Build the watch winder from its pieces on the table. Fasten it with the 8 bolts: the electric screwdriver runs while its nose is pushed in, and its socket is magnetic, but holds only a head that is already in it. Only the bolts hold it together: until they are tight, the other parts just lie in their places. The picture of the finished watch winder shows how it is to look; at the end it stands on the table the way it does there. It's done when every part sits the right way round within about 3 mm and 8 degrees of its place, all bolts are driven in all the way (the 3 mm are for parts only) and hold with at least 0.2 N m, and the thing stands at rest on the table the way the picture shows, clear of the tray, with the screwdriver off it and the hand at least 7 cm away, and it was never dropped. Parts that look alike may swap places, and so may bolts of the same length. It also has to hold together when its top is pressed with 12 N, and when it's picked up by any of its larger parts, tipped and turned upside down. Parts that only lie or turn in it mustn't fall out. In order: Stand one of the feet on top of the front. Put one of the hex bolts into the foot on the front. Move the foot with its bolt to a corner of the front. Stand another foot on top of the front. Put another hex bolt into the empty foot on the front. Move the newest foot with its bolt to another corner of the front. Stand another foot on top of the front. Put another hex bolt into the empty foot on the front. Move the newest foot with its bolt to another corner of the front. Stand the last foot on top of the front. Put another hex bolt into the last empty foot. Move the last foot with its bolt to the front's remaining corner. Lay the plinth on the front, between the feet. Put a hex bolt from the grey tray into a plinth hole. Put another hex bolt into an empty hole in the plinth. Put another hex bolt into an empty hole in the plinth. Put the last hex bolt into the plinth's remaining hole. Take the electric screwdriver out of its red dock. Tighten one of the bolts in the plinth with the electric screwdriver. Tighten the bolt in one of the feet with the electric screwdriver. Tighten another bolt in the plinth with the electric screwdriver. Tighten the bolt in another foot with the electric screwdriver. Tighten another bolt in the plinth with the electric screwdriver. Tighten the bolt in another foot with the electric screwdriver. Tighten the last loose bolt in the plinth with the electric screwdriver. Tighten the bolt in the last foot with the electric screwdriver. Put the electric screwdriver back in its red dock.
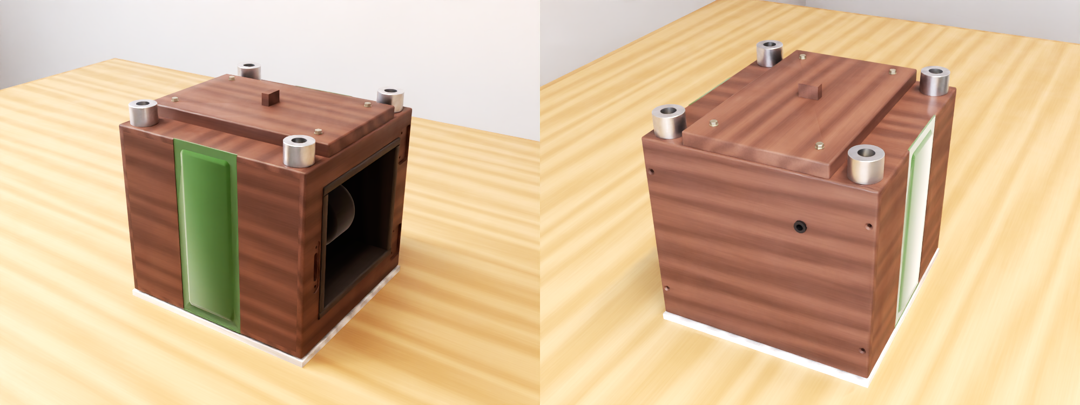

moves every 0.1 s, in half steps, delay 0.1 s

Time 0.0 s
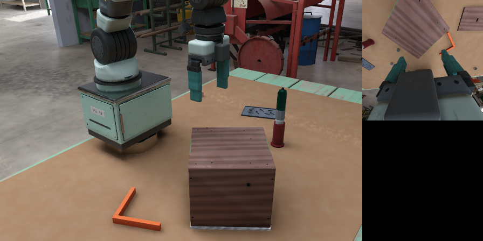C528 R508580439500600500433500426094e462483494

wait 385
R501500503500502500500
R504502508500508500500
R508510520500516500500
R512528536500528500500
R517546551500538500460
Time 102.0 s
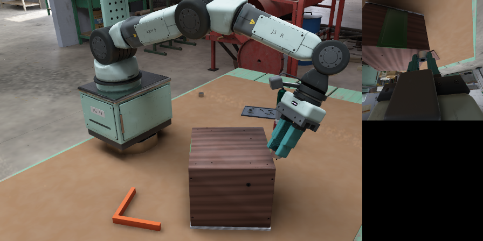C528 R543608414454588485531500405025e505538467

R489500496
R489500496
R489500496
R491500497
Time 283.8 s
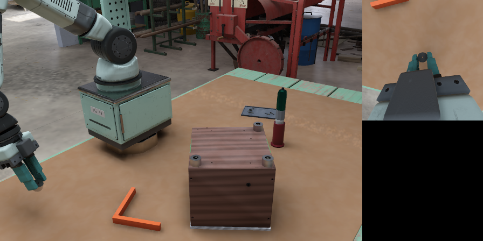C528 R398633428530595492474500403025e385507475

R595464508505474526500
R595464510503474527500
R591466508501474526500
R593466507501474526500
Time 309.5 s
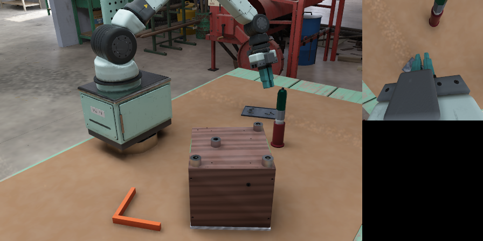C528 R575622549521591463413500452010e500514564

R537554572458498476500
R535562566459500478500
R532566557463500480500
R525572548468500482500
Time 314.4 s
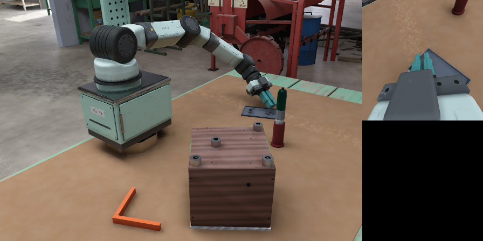C528 R586652572541558429413500450010e497574592

R500510500
R499510502
R499510502
R499512502
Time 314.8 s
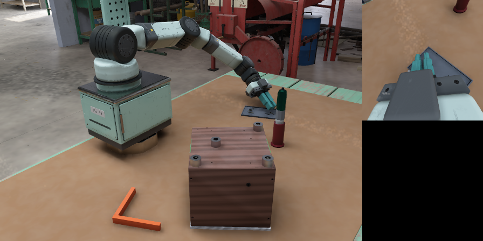C528 R586654572542558430414500449010e497575592

R500510500
R500510500
R500510500
R500510500
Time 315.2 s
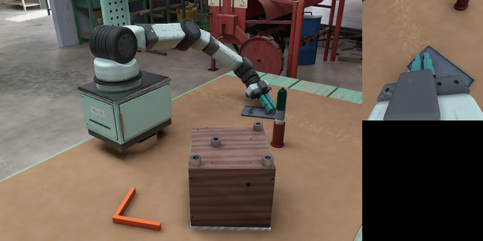C528 R586656572542558430414500449010e497577592

R500510500
R500510500
R500508500
R500500500
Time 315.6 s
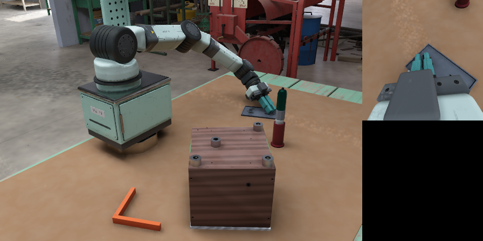C528 R586658572542557430414500449010e497579591

hold
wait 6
R499500502
hold
hold
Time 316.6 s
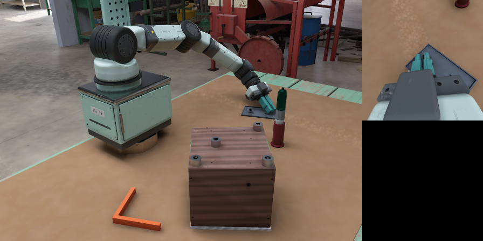C528 R586658572542558430414500449010e497579591

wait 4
R500500500500500500490
hold
hold
hold
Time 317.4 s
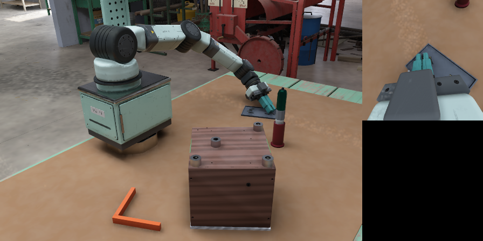C528 R586658572542558430414500449006e497579591

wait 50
R498496499
R499486497
R496472492502498501500
R488460476505496504500
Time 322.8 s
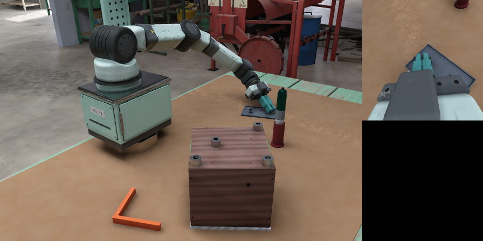C528 R586657572542558430414500449006e497577592

R477450457511494506500
R469446439515490510500
R463446428519488513500
R456450424519488513500
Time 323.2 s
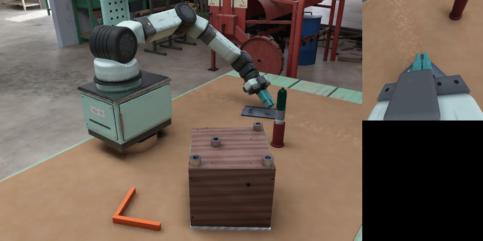C528 R582647564543564436417500445006e493559596

R453454419518488515500
R455456419518488515500
R459456421520488516500
R460458419519486518500
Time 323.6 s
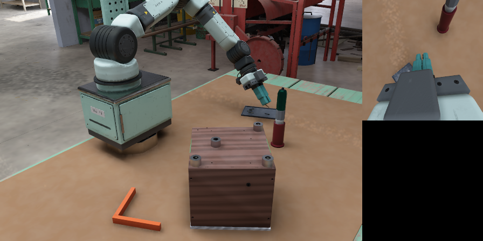C528 R573637547541576450423500437006e493534588

R460460419519486518500
R460462419519486518500
R460464417518486520500
R459466414518486521500
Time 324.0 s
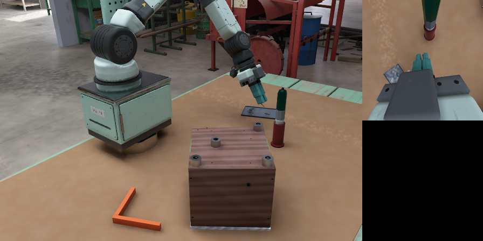C528 R564628530536587465430501429006e497512566

R457466414516486521500
R457464409516486521500
R457464409518486521500e472456345
R456464413518486521500
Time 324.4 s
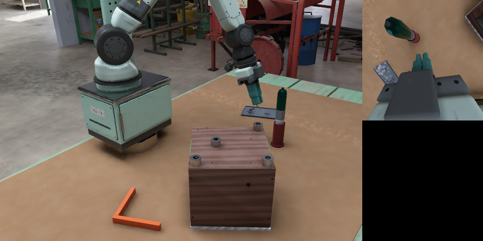C528 R555621512525595479438499422006e497497532

R453468414517486523500
R454470410515486523500
R455472409515484523500
R457474409514484525500
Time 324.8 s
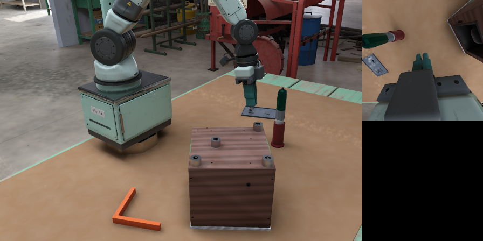C528 R546614494511599493446500416006e489492506

R457474409514484526500
R455474409512484526500
R453472408512484526500
R452476405511484528500
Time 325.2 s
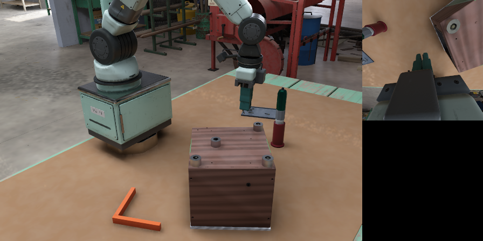C528 R537608475494600503457500410006e484493491

R453478403511484528500
R452482405510484529500
R453486408508484529500
R456492413507484526500
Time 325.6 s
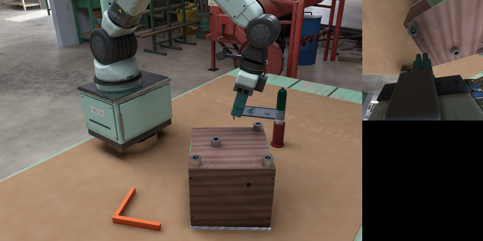C528 R527603455474596509468500405006e484499480

R460498423506486524500
R468506441504490518500
R477512457501492513500
R486516474501496509500
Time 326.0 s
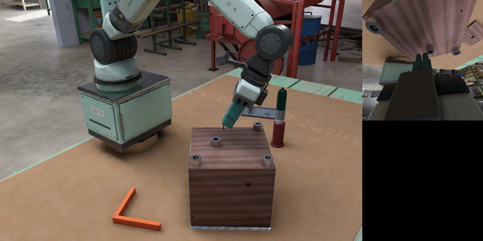C528 R518602439457590511477500403006e487507472

R494512487
R498508495
hold
hold
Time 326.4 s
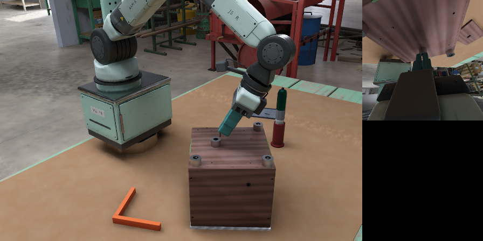C528 R516605435453588510479500402006e488510470

hold
R502500501500498500500
hold
hold
hold
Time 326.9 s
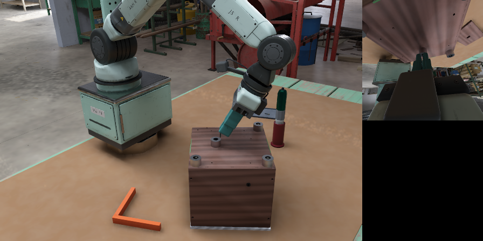C528 R516605435453588510480500402006e488510470

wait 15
R497500501
R494502500
R491504501
R491504501
R490502503
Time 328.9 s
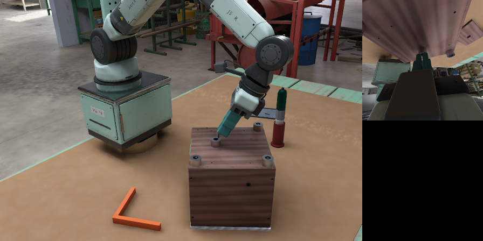C528 R515605435453588510480500402006e488510470

R490502503
R492506504
R496508500
R498510499
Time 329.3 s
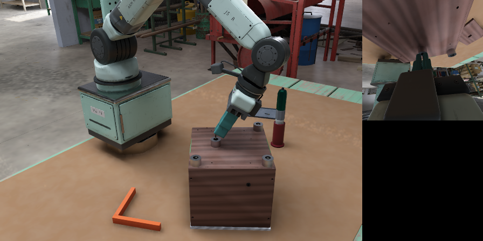C528 R513606436453588510479500402006e487509470

R501510498
R501510498
R501510498
R500508500
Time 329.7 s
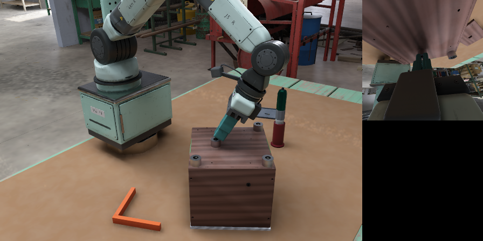C528 R513608435453588510479500402006e487510470

R500506500
R500506500
R500500500
hold
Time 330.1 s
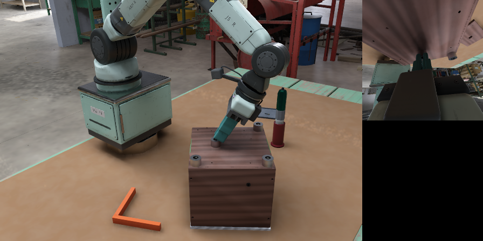C528 R513609435453588510479500402006e488511469

hold
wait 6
R500496500
hold
R499496502
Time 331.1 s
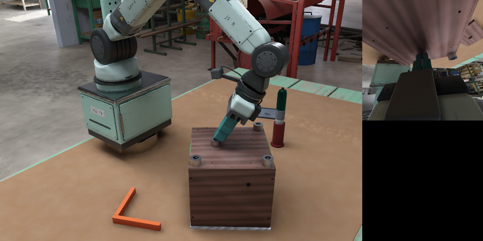C528 R513609435453588510480500402006e487510470

hold
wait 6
R502500501
hold
hold
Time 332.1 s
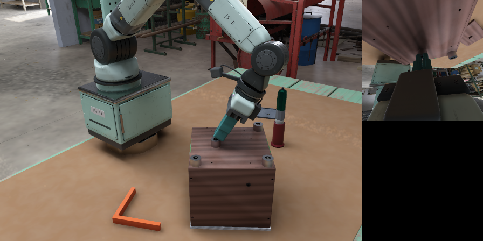C528 R513608436453588510479500402006e487510470

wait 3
R500502500
R500504500
R500506500
R500506500
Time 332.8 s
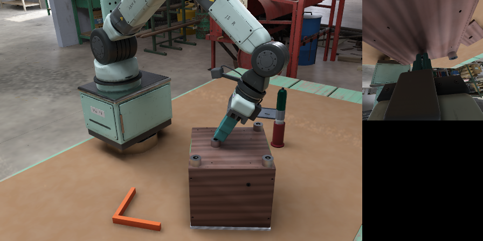C528 R513609436453588510479500402006e488510470

R500506500
R500506500
R500504500
R500500500
hold
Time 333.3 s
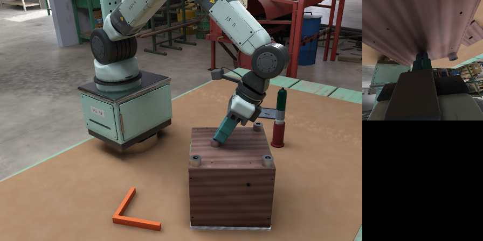C528 R514610436453588510479500402006e488511469

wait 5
R500500500500500500530
hold
hold
hold
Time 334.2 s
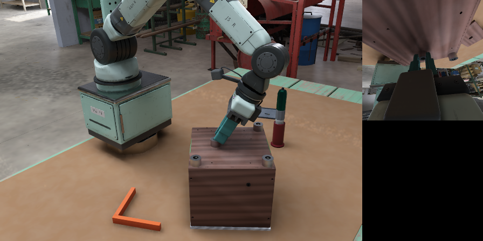C528 R514610436453588510479500402026e488511469

hold
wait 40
R497502501
R493504502
R489508500
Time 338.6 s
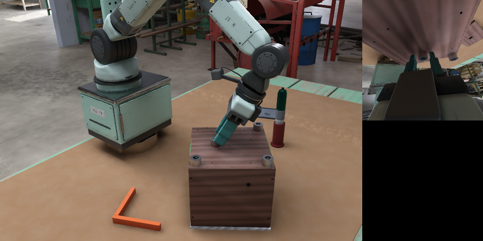C528 R513610436453588510480500402036e488511469

R487510501
R486510503
R490508503
R495506502
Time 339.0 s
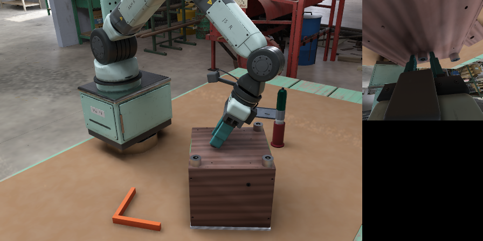C528 R511612436453588510480500402036e487510469

hold
hold
R500500500500500500464
hold
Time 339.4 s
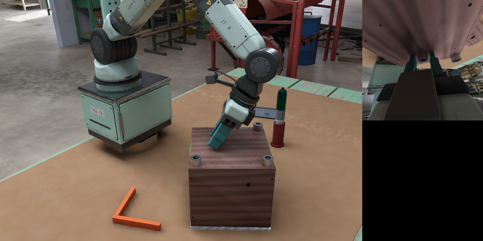C528 R510612437453588510480500402036e487510469

hold
hold
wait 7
R500498500
R500484500
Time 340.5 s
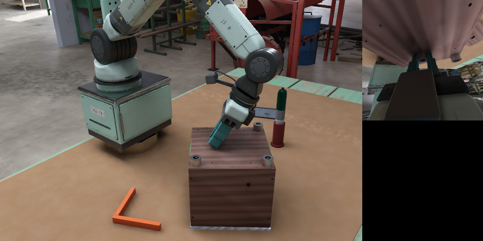C528 R510612437453588510480500402025e487510469

R500468500500502500500
R497462514500506500500
R493470531500512500500
R486482555500522500500
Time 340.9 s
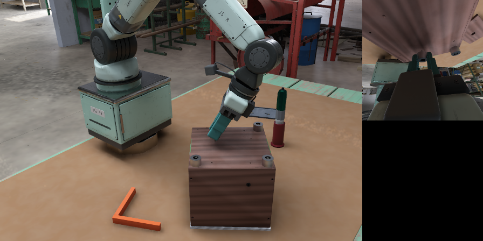C528 R510606438453588511477500403025e485507471

R482494572500528500500
R484502571500528500500
R489508558500522500500
R491512535502514501500
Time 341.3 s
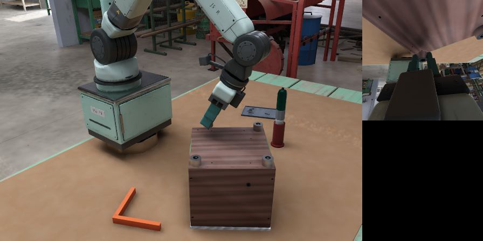C528 R507606452456588519459499409025e482501476

R495512519502508501500
R498508506
hold
hold
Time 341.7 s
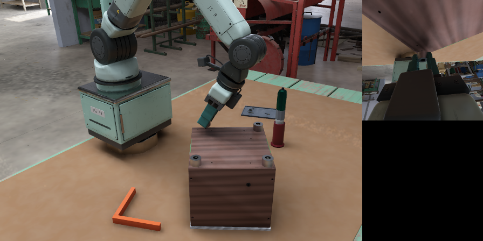C528 R506608456457588522455500411025e482500477

R500500500
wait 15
R497500501
R493500502
R490500503
R490500505
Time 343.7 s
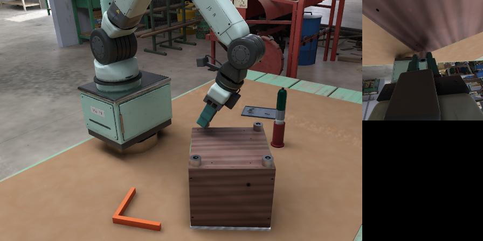C528 R505608456457588522455500411025e482500477

R489500507
R490502505
R492502505
R492502505
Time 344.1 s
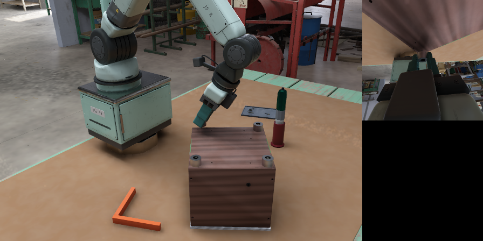C528 R503608457457588522455500411025e481499478

R492502505
R492502505
R492504504
R494506504
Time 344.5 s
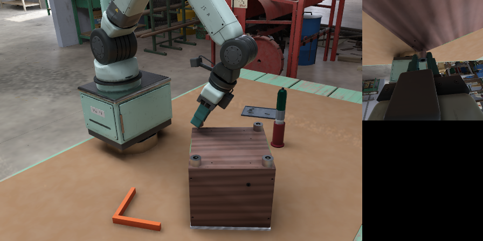C528 R501609458457588522455500411025e480498478

R497508503
R499508502
R500510500
R500510500
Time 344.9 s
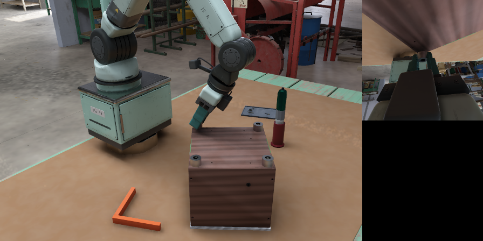C528 R500610459457588522455500411025e480498478

R500510500
R500510500
R500512500
R500510500
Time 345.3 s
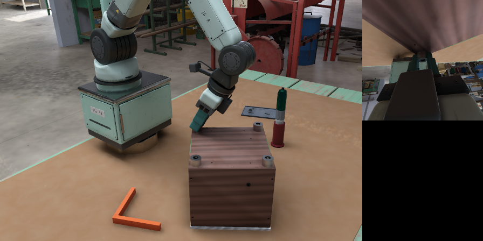C528 R500612459457588522455500411025e481500477

R500500500
hold
hold
hold
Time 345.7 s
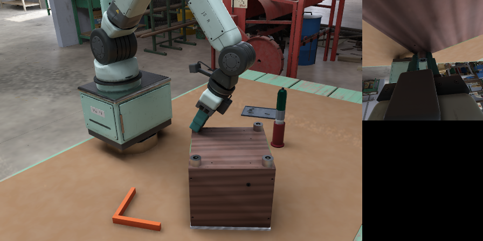C528 R500613459457588522455500411025e481500477

hold
hold
hold
hold
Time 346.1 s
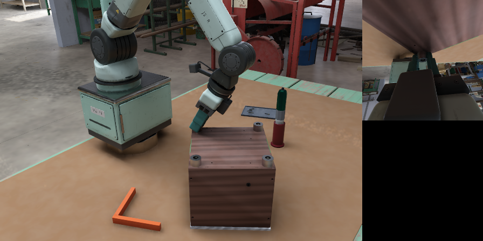C528 R500613459457588522455500411025e481500477

hold
hold
hold
hold
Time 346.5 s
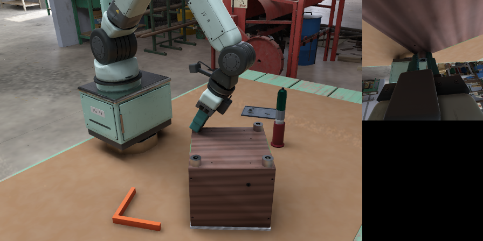C528 R500613459457588522455500411025e481500477

hold
R500500500500500500515
R501500498500500500509
hold
R500500500
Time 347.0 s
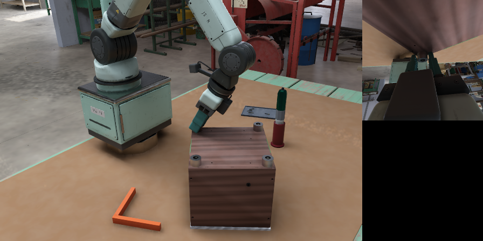C528 R500613458457588522455500411034e481500477

hold
hold
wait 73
R500498500
R500480500
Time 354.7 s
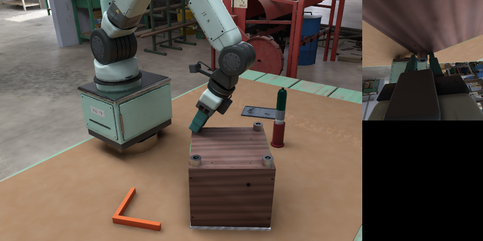C528 R500613459457588522455500411034e481500477

R498460499
R492456488499502497500
R483466472498504495490
R467486445496508492500
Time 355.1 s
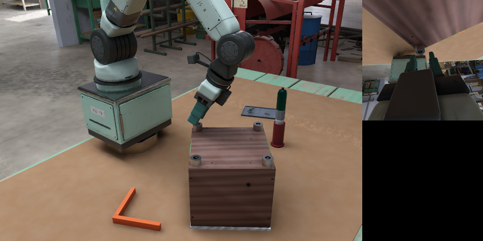C528 R499605457459588521454500411034e478496479

R455500421493512489500
R447512412492514488500
R446520410492514488500
R450528411492512488500
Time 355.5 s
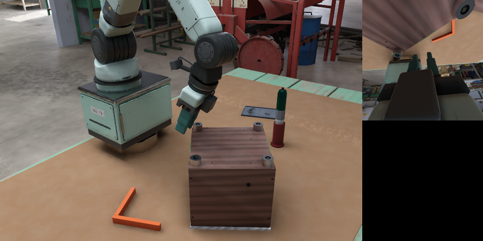C528 R490606441467592520446500416024e471495475

R452530410492512488500
R451534409490512488500
R450536411490512488500
R452536416490512488500
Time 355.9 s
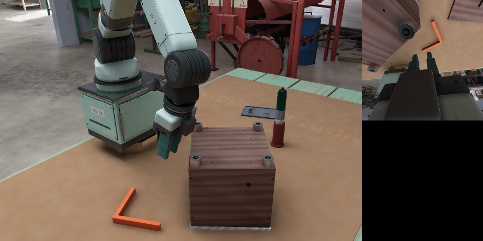C528 R479612422477596517439500421024e465500466

R453538414489512489500
R453542414489512489500
R452546416491512490500
R452546416491512490500
